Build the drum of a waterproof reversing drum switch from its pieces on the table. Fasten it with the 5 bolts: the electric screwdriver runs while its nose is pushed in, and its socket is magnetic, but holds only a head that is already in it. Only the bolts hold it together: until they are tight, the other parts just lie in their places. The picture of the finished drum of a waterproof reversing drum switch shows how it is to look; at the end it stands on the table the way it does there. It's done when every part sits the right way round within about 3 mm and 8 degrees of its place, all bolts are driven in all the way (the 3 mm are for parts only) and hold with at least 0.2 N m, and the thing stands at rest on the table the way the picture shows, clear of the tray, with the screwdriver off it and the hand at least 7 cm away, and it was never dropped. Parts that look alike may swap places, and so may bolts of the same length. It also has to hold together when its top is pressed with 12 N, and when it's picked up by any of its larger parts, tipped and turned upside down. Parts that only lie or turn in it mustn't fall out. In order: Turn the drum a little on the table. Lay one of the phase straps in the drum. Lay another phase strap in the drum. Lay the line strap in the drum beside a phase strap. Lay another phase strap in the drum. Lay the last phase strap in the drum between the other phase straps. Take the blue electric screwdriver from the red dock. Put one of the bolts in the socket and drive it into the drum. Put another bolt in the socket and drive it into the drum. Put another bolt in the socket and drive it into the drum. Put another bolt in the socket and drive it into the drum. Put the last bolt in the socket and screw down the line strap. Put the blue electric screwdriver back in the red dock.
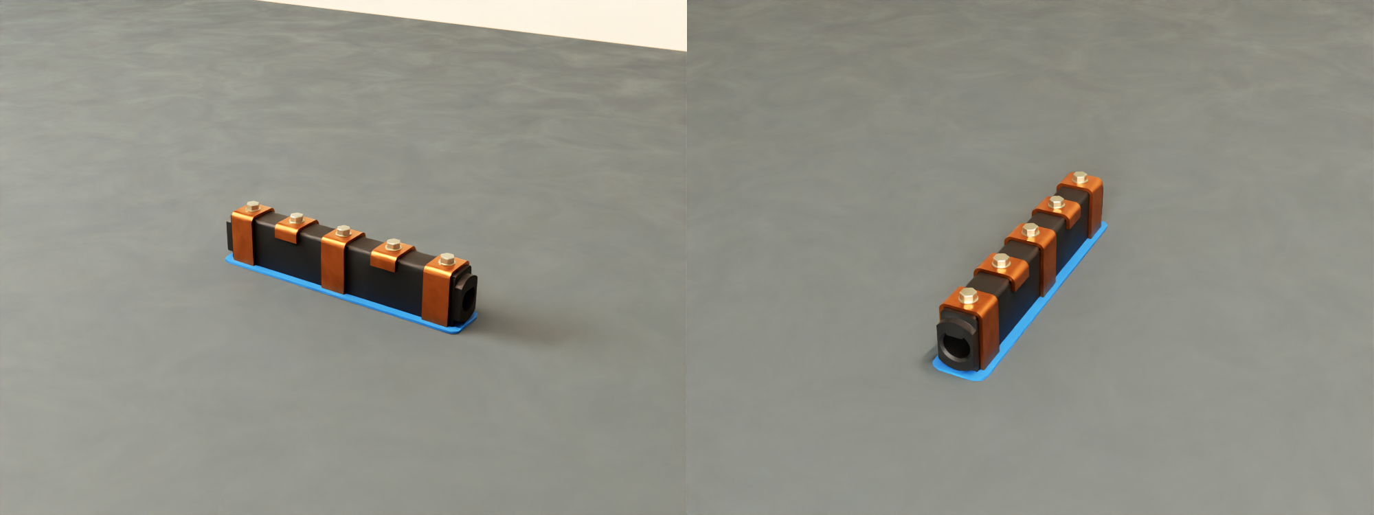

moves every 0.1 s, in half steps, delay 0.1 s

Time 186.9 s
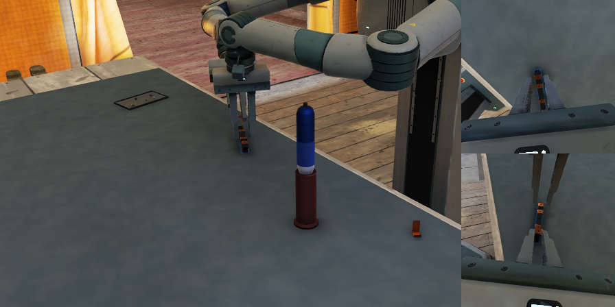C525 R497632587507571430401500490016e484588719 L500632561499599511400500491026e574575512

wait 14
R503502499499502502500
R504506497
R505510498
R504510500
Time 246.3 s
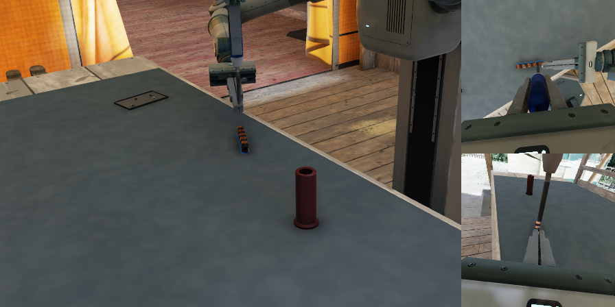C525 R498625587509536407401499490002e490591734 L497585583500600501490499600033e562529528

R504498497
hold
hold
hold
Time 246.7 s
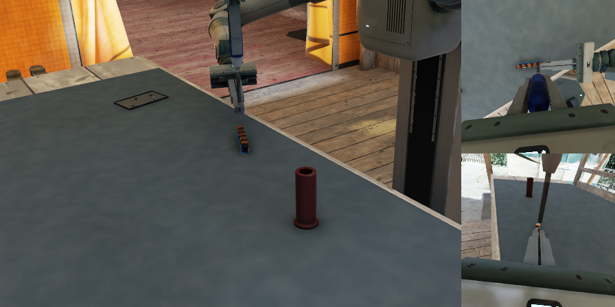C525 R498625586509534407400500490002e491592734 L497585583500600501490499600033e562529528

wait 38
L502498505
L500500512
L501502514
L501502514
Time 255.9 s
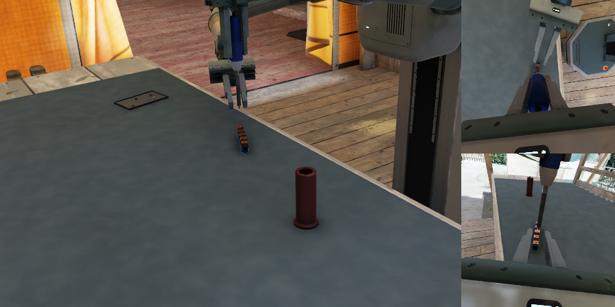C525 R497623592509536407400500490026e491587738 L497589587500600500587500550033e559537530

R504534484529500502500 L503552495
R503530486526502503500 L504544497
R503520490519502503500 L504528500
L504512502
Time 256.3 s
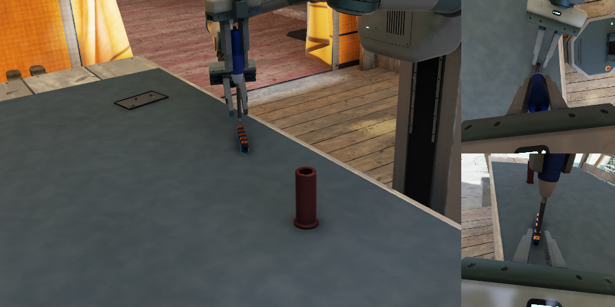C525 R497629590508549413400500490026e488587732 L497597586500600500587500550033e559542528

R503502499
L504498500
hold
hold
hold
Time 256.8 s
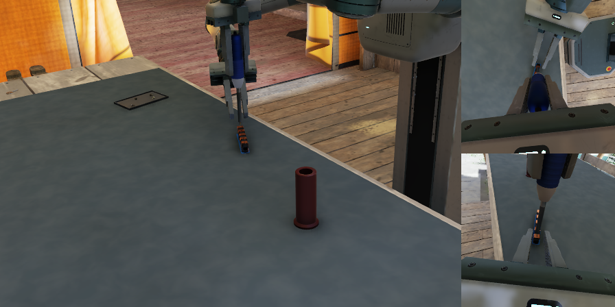C525 R497630589507553416400499491026e487587730 L497599586500600500587500550033e559543528

hold
hold
hold
hold
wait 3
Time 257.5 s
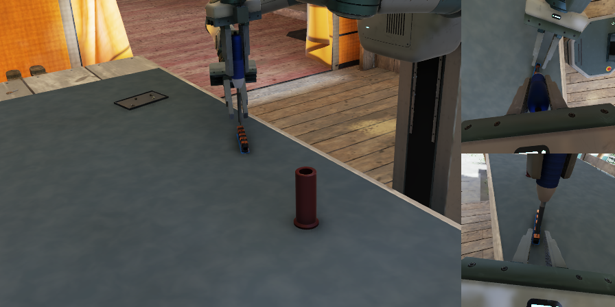C525 R497630589507553416400499491026e487587730 L497599586500600500587500550033e559543528

hold
hold
L503496499
hold
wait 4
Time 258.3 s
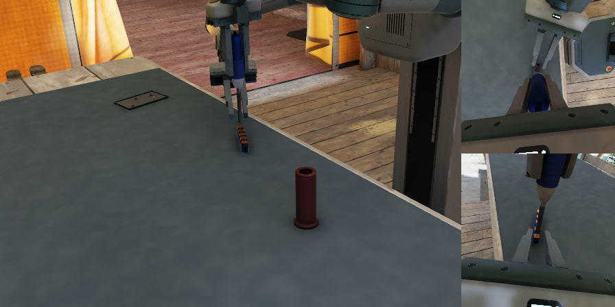C525 R497630589507553416400499491026e487587730 L497599586500600500587500550033e559543528

hold
hold
hold
hold
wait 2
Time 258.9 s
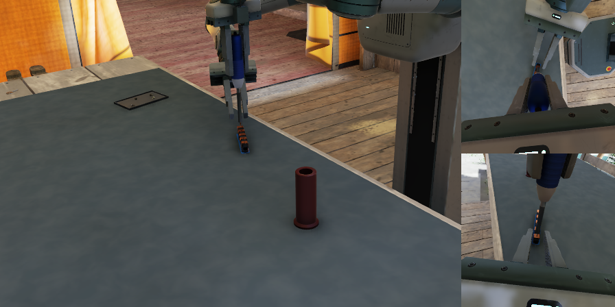C525 R497630589507553416400499491026e487587730 L497599586500600500587500550033e559543528

hold
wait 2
R505504496 L503498499
R505512491
R506520485 L501500498
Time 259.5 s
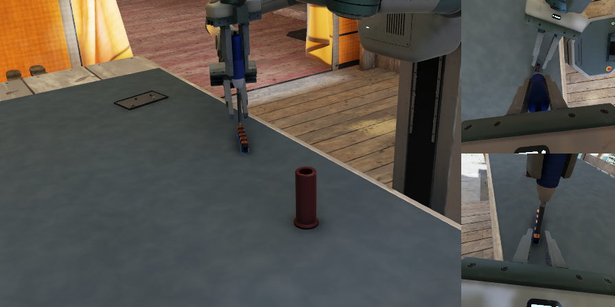C525 R497630589507553416400499491026e488587730 L497600586500600500587500550033e559543528

R507524483 L501502498
R508524482
R506526481e496512477 L503502499
R505524482
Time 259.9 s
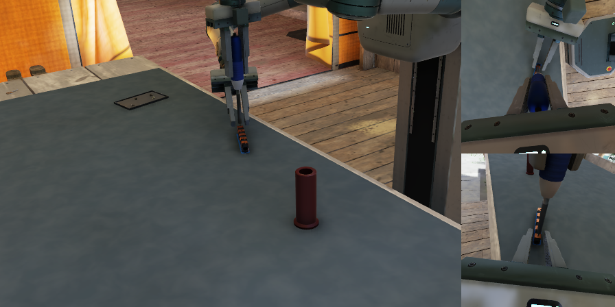C525 R498635586507553416400499491026e488591727 L497600586500600500587500550033e559544528

R503522486
R503514490 L505498498
L507496499
R504500497 L506496501
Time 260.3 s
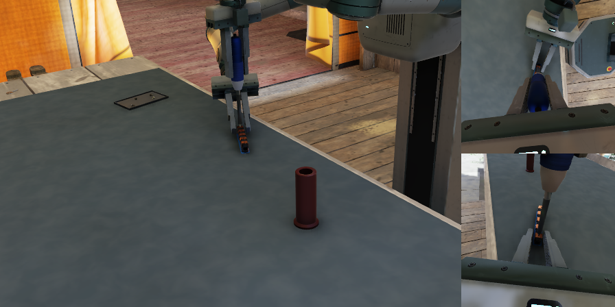C525 R498638584507553416400499491026e487592725 L497601586500600500587500550033e559544528

L504498502
L501498503
L499498502
L499500497
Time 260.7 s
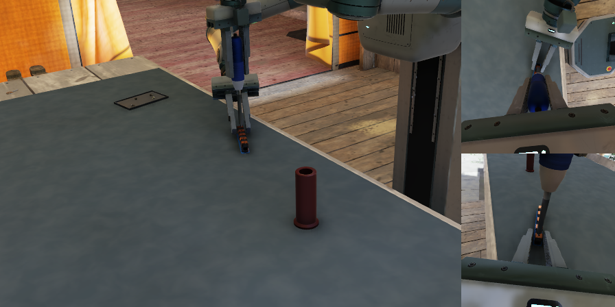C525 R498639584507553416400499491026e487593725 L497601586500600500587500550033e559544528

hold
L503500495
L505500498
hold
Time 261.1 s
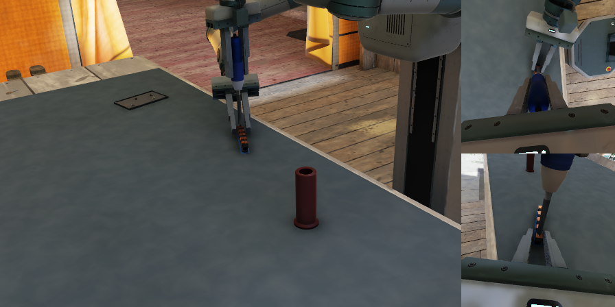C525 R498638584507553416400499491026e487593725 L497601586500600501587499550033e559544528

L504502500
L504502500
hold
hold
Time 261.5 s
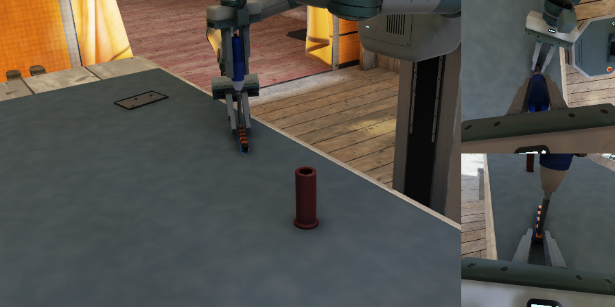C525 R498639584507553416400499491026e487593725 L497601586499600500587500550033e559544528

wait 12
L505498498
hold
hold
L501500498
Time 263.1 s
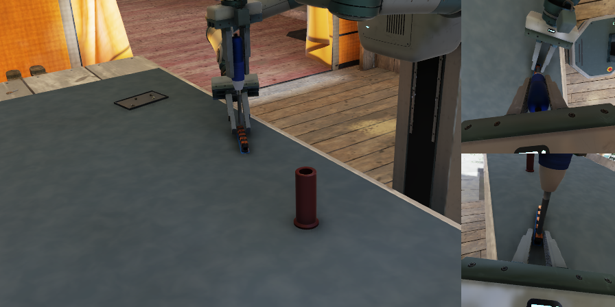C525 R498639584507553416400499491026e487593725 L497601586499600500587500550033e559544527

hold
L498500499
hold
L501500498
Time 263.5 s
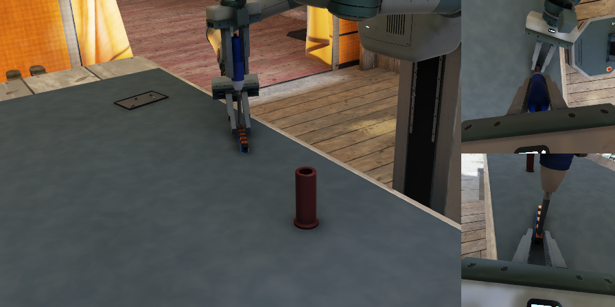C525 R498638584507553416400499491026e487593725 L497601586500600500587500550033e559544528

L505502498
hold
hold
hold
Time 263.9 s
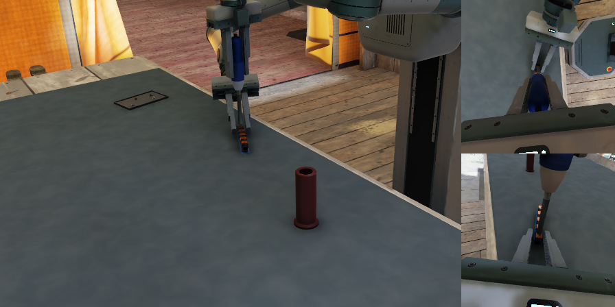C525 R498638584507553416400499491026e487593725 L497601586500600500587500550033e559544527

L503502499
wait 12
L503498499
L503492499
L505488498
L505486496
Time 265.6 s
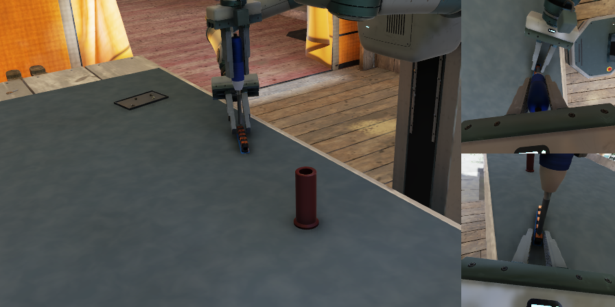C525 R498639584507553416400499491026e487593725 L497601586500600500587500550033e559544528

L505486496
hold
hold
hold
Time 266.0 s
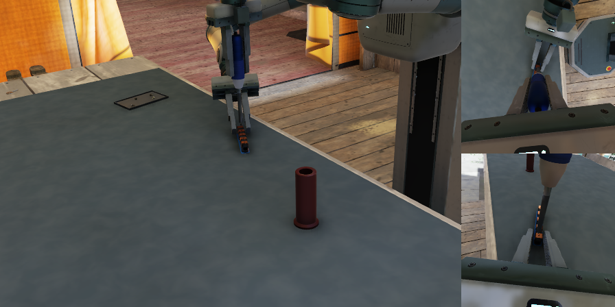C525 R498638584507553416400499491026e487593725 L497599585500600500587500550033e560543527

hold
hold
hold
hold
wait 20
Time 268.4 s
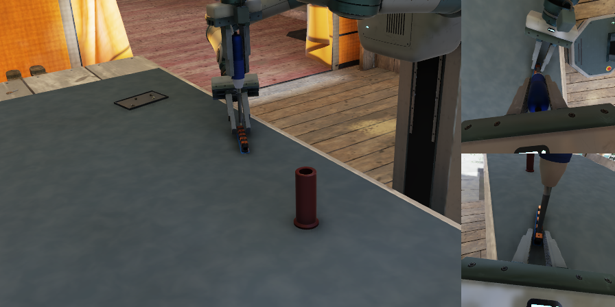C525 R498639584507553416400499491026e487593725 L497599585500600500587500550033e560543527

hold
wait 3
L501492503
L500490504
L500492504
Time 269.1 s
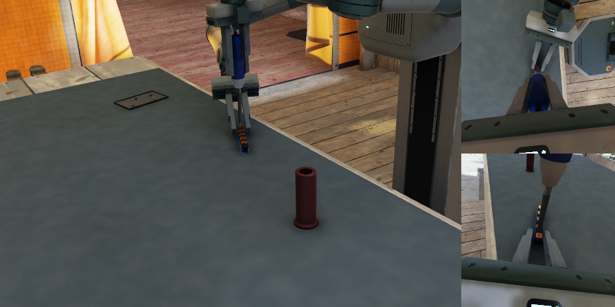C525 R498639584507553416400499491026e487593725 L497599586500600500587500550033e559543527

L501496503
L503500499
hold
L504500500
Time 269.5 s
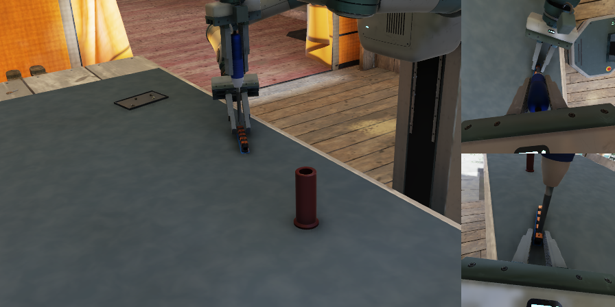C525 R498639584507553416400499491026e487593725 L497599586500600500587500550033e559543528

hold
L504498502
hold
L500498500
L501496498
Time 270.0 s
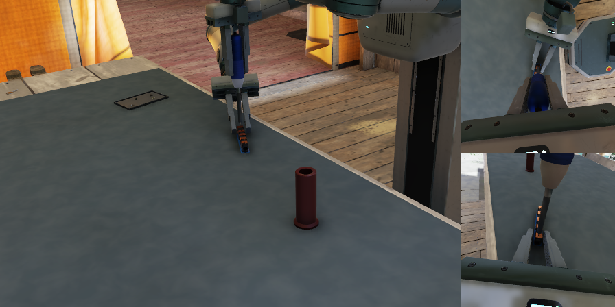C525 R498639584507553416400499491026e487593725 L497600586500600500587500550033e559543528

L502496496
L506496497
L508496498
L508496502
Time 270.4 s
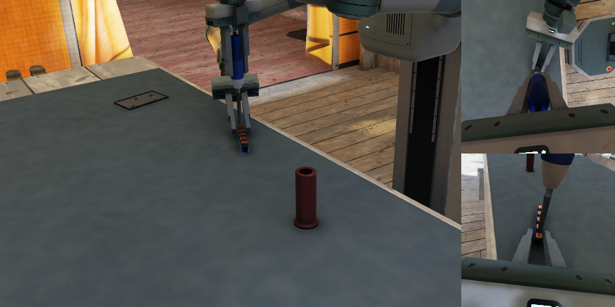C525 R498639584507553416400499491026e487593725 L497600586500600500587500550033e559543528

L504498502
hold
L500500500
hold
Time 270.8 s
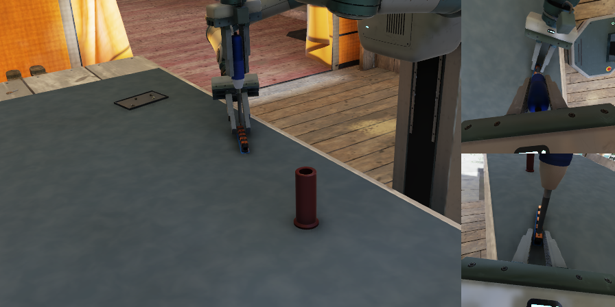C525 R498639584507553416400499491026e487593725 L497600586500600500587500550033e559543528

L503498499
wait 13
L504498497
hold
L504500497
hold
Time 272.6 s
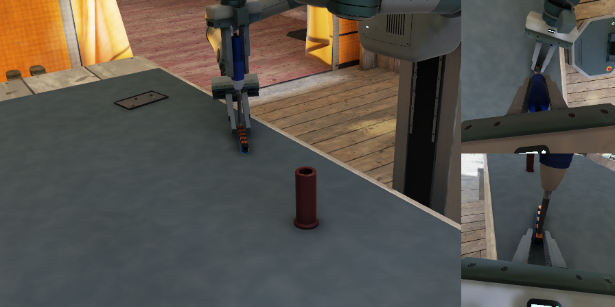C525 R498639584507553416400499491026e487593725 L497600586500600500587500550033e559544528

L504498502
L503498504
L502498505
hold
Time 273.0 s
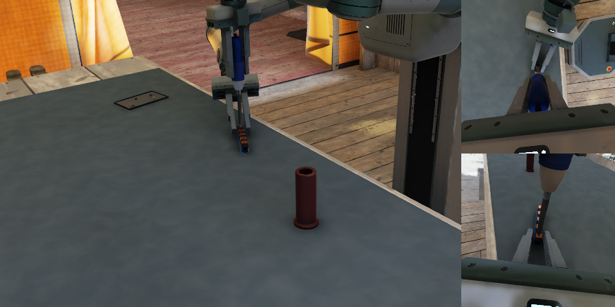C525 R498638584507553416400499491026e487593725 L497601586500600500587500550033e559544528

L501498503
R503498499500500500495
L501500498
R503498499500500500494 L502502496
